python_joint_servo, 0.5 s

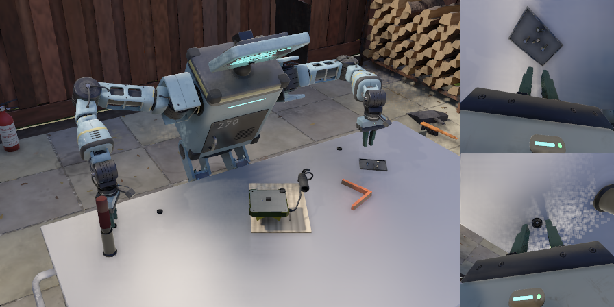R joints 74 114 -78 113 95 -55 -60, 255 -597 29, 0 0 -100, 87 -50 0, 34. L joints 143 99 -116 121 -95 89 12, 346 494 90, -1 0 -100, -17 -98 1, 18. Torso joints 359. Base. Camera 1717 -903 1170, -75 40 -52, 48 88 0
right.servo_j([1.297, 1.985, -1.359, 1.979, 1.656, -0.958, -1.048])
right.gripper.move(0.034)
left.servo_j([2.491, 1.731, -2.018, 2.108, -1.652, 1.551, 0.215])
left.gripper.move(0.018)
torso.move(0.359)
base.move(0.000, 0.000, 0.000)

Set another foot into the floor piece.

right.servo_j([1.284, 1.963, -1.381, 1.968, 1.638, -0.926, -1.037])
